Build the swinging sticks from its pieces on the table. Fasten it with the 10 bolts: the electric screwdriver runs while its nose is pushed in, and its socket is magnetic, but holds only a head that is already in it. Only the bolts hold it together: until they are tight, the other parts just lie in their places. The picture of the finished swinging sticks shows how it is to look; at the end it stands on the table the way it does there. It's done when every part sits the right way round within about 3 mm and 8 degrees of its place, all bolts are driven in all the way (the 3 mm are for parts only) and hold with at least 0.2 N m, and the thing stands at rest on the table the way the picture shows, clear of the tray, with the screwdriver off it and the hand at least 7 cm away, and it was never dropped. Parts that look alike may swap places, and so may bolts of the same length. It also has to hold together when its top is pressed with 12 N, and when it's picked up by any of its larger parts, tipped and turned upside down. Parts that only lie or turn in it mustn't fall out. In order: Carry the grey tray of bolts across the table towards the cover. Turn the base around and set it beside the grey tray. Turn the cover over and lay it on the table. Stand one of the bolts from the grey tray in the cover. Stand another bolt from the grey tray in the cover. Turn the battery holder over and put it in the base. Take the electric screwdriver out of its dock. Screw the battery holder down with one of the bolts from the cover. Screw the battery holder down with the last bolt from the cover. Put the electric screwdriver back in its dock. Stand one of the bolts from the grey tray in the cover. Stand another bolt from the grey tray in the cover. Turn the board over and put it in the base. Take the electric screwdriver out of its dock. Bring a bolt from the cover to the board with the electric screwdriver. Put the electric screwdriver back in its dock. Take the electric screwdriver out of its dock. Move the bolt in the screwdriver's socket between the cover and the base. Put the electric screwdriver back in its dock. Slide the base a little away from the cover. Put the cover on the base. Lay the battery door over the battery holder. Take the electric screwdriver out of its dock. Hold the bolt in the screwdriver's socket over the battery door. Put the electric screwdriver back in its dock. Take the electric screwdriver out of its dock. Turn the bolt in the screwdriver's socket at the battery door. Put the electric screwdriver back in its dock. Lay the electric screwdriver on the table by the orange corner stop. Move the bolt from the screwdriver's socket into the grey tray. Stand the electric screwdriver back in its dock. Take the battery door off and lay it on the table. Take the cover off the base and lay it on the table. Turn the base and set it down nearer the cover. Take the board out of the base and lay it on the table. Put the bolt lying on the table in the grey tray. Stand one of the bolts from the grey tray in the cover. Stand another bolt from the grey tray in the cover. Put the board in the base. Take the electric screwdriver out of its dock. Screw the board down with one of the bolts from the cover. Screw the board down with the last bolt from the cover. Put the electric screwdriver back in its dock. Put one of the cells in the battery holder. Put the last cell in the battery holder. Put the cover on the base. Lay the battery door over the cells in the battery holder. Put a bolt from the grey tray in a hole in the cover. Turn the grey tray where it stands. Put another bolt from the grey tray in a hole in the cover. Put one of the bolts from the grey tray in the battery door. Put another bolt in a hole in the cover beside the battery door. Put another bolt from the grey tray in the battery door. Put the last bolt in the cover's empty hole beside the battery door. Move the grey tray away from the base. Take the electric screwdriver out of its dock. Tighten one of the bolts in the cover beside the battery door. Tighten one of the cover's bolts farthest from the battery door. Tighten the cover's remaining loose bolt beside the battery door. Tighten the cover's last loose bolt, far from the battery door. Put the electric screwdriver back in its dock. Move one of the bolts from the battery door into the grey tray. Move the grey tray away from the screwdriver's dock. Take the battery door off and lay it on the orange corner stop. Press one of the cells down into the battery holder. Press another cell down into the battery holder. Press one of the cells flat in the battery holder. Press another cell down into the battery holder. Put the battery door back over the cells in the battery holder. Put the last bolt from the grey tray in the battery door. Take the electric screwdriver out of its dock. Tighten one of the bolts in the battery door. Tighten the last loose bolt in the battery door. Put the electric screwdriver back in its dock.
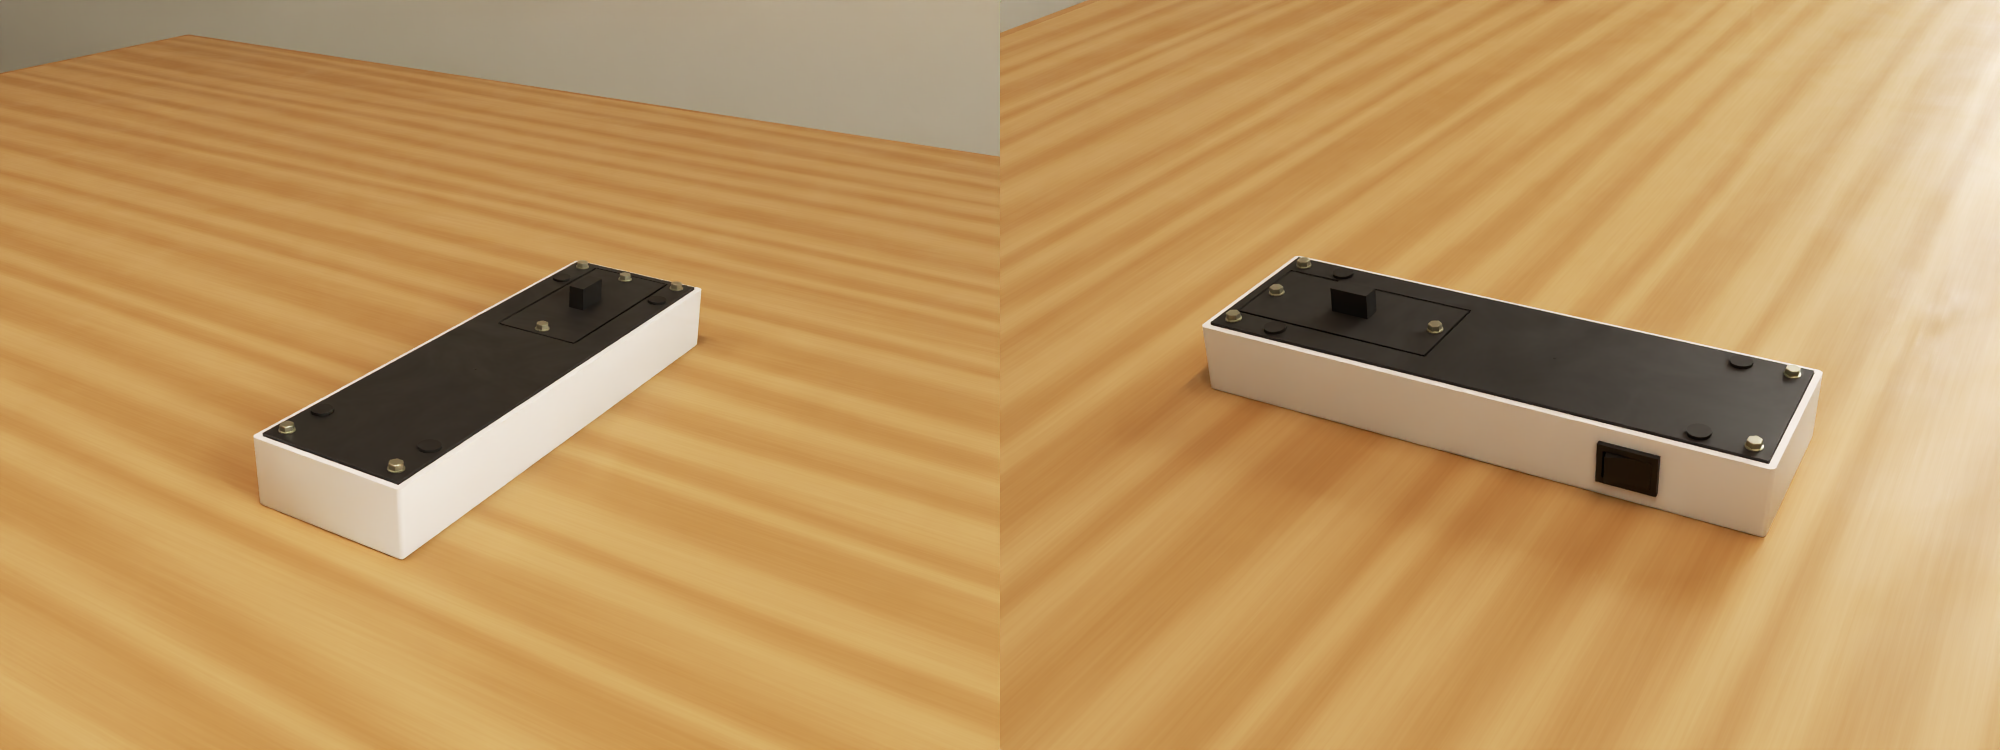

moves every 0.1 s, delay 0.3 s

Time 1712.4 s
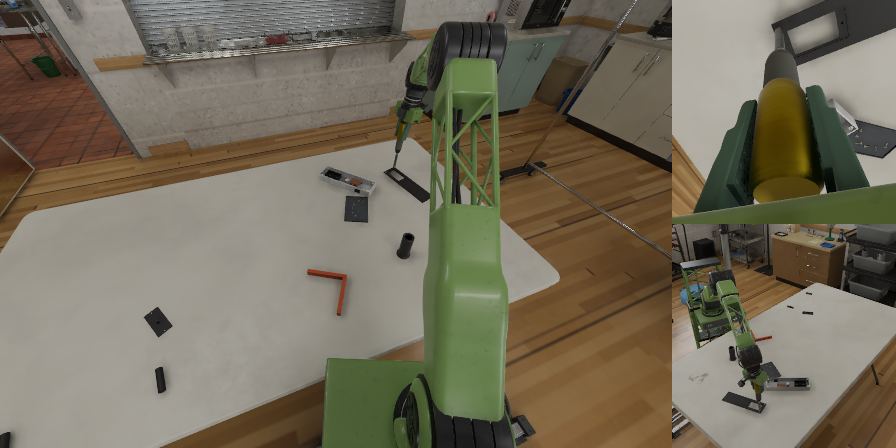C548 R568645508485599492550501413034e565539405 E502548

R500502500
hold
hold
hold
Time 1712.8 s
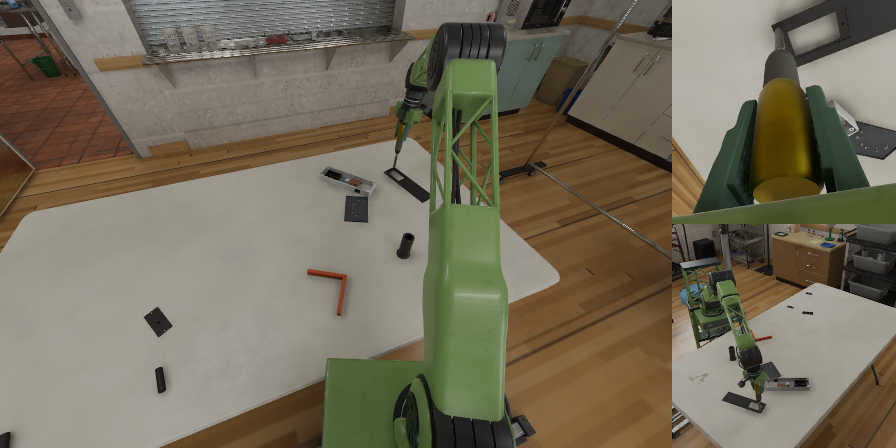C548 R568646508485599492550501413034e565539405 E502548

hold
hold
hold
hold
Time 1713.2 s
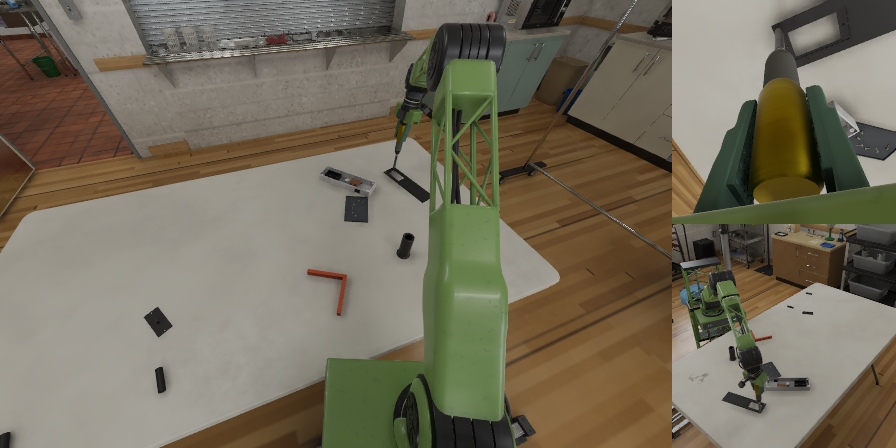C548 R568646508485599492550501413034e565540405 E502548

hold
hold
hold
hold
hold
